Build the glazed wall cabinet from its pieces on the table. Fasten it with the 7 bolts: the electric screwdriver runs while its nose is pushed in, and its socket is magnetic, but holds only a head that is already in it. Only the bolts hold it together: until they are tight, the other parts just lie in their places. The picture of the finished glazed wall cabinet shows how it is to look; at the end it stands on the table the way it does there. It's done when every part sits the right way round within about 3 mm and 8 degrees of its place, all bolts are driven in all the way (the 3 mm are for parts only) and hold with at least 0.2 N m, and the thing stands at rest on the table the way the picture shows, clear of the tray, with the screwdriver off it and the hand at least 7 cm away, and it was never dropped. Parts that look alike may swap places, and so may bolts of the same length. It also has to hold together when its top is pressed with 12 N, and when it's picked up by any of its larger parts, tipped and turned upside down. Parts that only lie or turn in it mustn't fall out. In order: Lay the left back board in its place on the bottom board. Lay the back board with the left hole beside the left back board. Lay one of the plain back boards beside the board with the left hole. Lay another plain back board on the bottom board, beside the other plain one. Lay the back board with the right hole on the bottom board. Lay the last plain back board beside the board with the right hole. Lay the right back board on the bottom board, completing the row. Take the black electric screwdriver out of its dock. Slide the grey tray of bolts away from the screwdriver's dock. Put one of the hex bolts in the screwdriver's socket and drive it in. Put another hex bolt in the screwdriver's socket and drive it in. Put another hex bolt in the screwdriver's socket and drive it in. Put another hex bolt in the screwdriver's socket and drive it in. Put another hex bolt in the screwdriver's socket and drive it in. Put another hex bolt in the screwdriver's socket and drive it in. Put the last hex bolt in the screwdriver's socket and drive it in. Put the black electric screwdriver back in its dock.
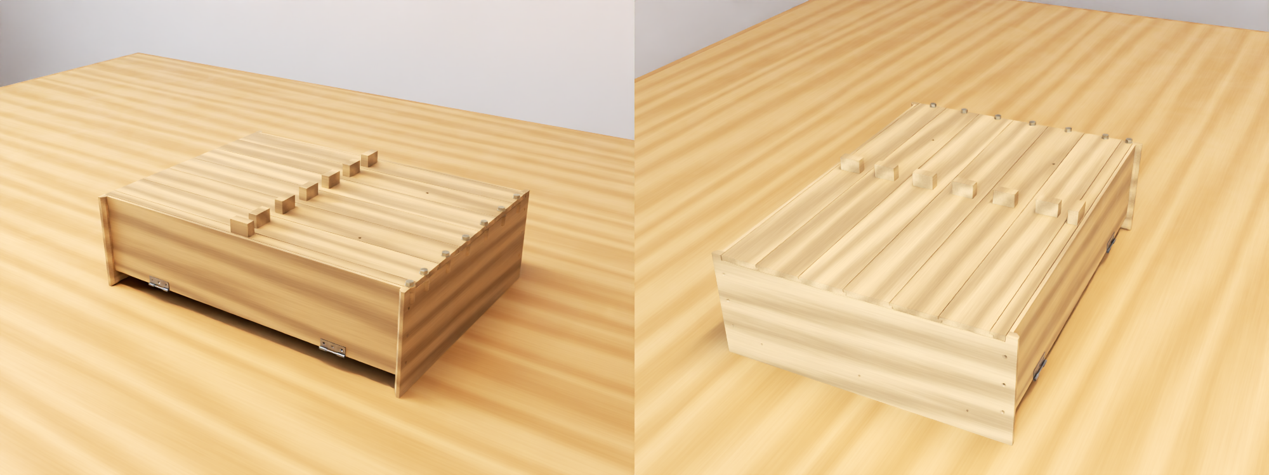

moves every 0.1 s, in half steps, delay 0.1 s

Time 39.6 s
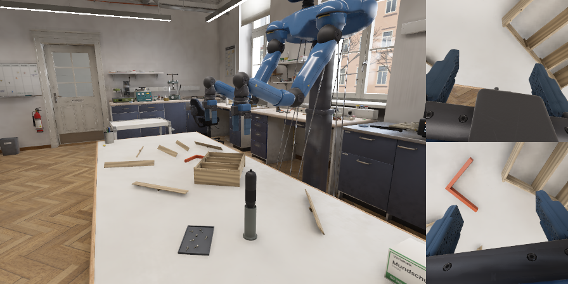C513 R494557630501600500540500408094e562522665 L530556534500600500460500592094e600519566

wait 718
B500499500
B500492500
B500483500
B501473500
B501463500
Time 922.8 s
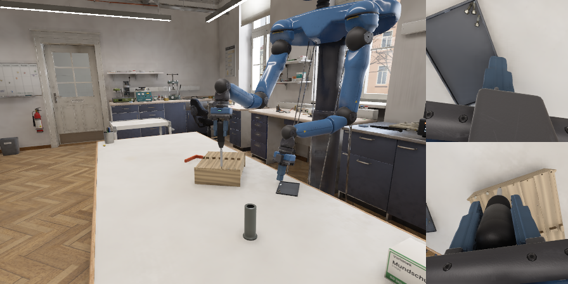C513 R506561540494598482406501535036e564524607 L577616535480597485439500579000e665543562

hold
R500498502
R500498502
R500500502
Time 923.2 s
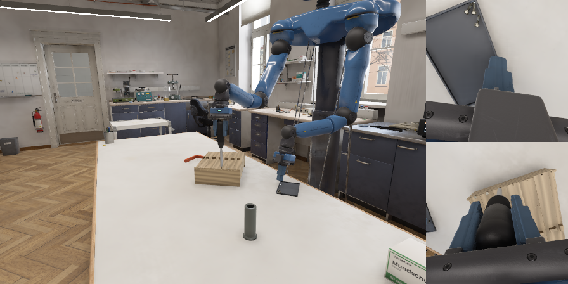C513 R506561541494598482406501535036e564524607 L577616535480597485439500579000e665543562

R500502502
R500502500
R502500500
hold
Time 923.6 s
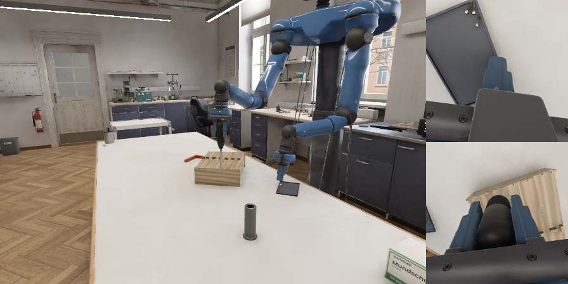C513 R506562541494598482406501535036e564524607 L577616535480597485439500579000e665543562

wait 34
R500496500
hold
R500498500
R500500500
hold
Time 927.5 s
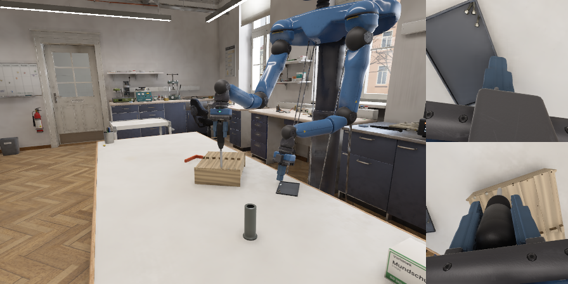C513 R506562541494598482406501535036e564524607 L577616535480597485439500579000e665543562

R500498502
R502498502
R502500500
R500500500
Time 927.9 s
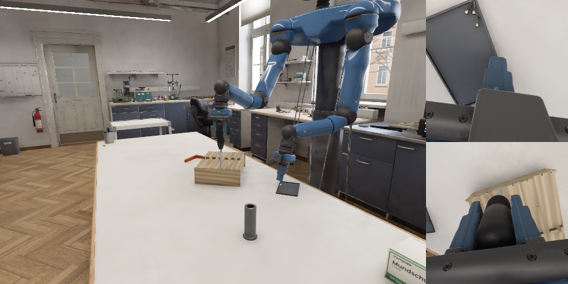C513 R506562541494598482406501535036e564524607 L577616535480597485439500579000e665543562

hold
hold
hold
hold
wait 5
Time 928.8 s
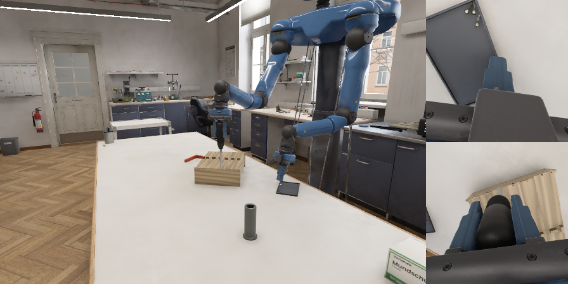C513 R506562541494598482406501535036e564524607 L577616535480597485439500579000e665543562

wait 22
R502500498
R504500498
R504500500
R500498502
R500498504
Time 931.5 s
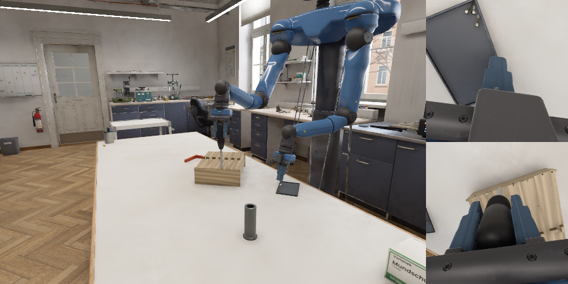C513 R506562541494598482406500535036e564525607 L577616535480597485439500579000e665543562

R498498502
R498498500
hold
R500498498
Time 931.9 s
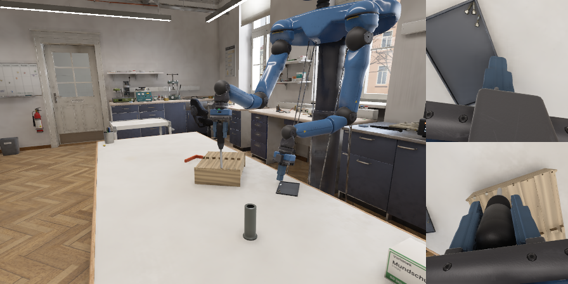C513 R506562541494598482406501535036e564524607 L577616535480597485439500579000e665543562

hold
R502498500
hold
hold
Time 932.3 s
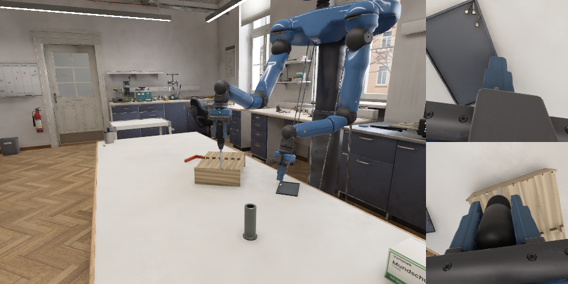C513 R506562541494598482406501535036e564524607 L577616535480597485439500579000e665543562

hold
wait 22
R500502502
R500506502
R500512500
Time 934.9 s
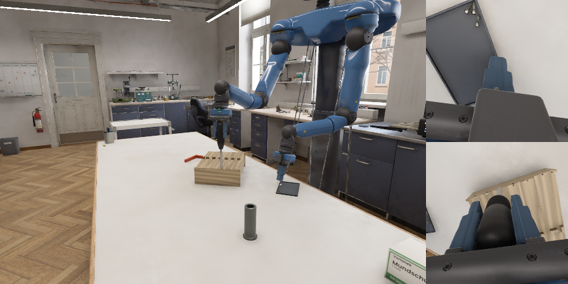C513 R506563541494598482406501535036e564524607 L577616535480597485439500579000e665543562

R500516500
L498500500
R500512500500502500500
hold
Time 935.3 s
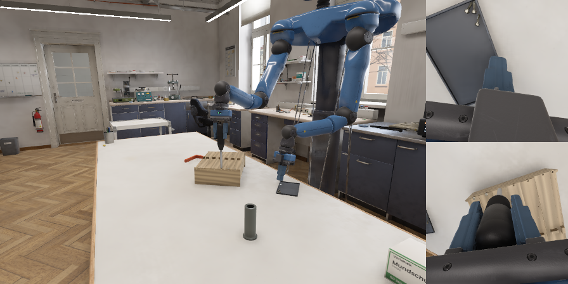C513 R506563541494598482407501536036e564524607 L577616535480597485439500579000e665543562

R500512500
R500514500
hold
hold
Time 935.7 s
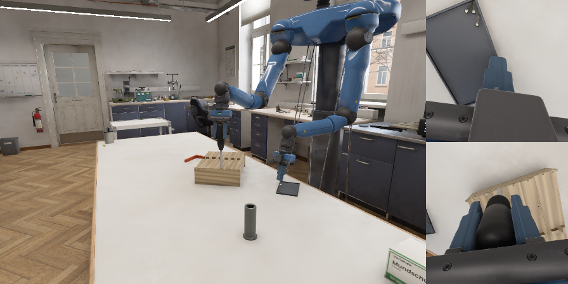C513 R506564541494598482407501536036e564524607 L577616535480597485439500579000e665543562

R500514500
hold
R500514500500502500500
hold
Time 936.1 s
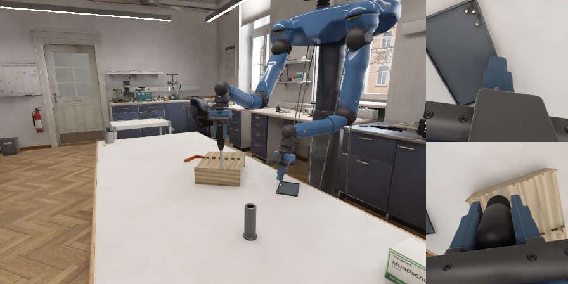C513 R506564541494598482407501536036e564524607 L577616535480597485439500579000e665543562

R500516500
hold
R500514502
hold
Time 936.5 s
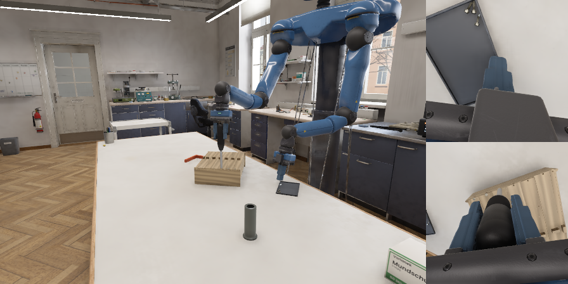C513 R506564541494598482407501536036e564525607 L577616535480597485439500579000e665543562

hold
R500516500
R500514500500502500500
hold
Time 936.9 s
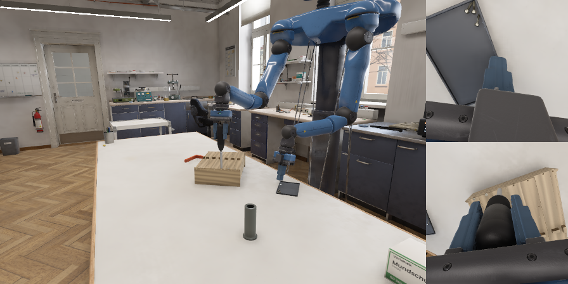C513 R506564541494598482407501537036e564525607 L577616535480597485439500579000e665543562

hold
R500516500
hold
hold
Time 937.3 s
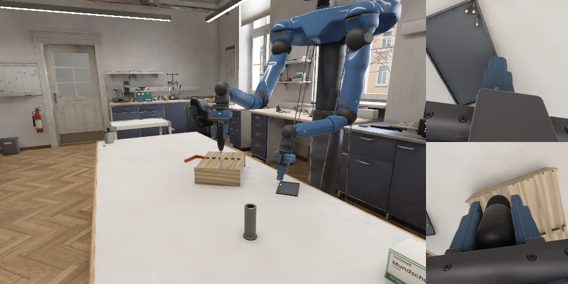C513 R506564541493598482407501537036e564525607 L577616535480597485439500579000e665543562

R500514500500502500500
hold
hold
hold
